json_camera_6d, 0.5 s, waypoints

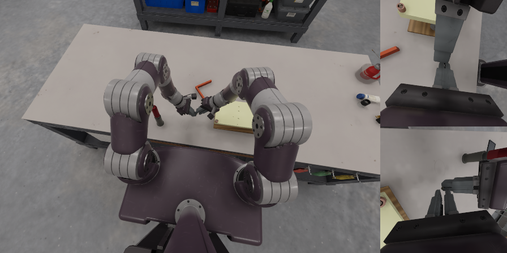R 54 -88 902, -56 25 79, -82 -34 -46, 11. L 20 -75 923, 55 42 72, -16 90 -40, 2. Base. Camera 930, 0 -40 -92
{"right": {"position": [0.054, -0.088, 0.902], "rotation": [-0.157, 0.906, -0.394, -0.816, -0.343, -0.465], "gripper": 0.011}, "left": {"position": [0.020, -0.075, 0.923], "rotation": [0.818, -0.101, -0.566, -0.163, 0.904, -0.396], "gripper": 0.002}, "base": [0.000, 0.000, 0.000]}

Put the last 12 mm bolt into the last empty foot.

{"right": {"position": [0.048, -0.085, 0.911], "rotation": [-0.157, 0.906, -0.393, -0.817, -0.343, -0.464], "gripper": 0.011}, "left": {"position": [0.020, -0.075, 0.923], "rotation": [0.818, -0.101, -0.566, -0.163, 0.904, -0.396], "gripper": 0.000}, "base": [0.000, 0.000, 0.000]}
